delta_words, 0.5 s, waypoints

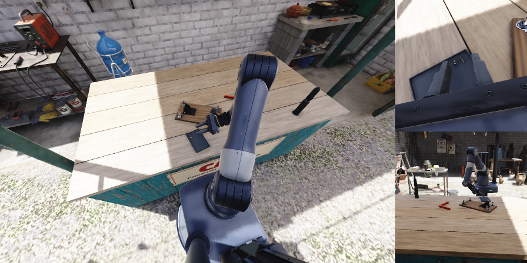R 4 647 461, -87 48 -7, -14 -10 99, 36. Base. Camera 1469, 0 82 57, 100 0 0

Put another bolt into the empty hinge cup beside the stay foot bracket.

R left 8 down 15 near 20 tipnear 6 cw 7 tipleft 2 B500500500
